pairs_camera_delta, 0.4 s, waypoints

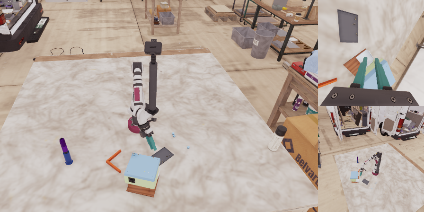R -34 253 1421, 33 88 33, 60 7 -80, 22. Camera 1292, 3 -78 -63

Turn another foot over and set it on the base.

position x=+44 y=+24 z=+31 rotation rx=-12.1 ry=-22.9 rz=+0.0
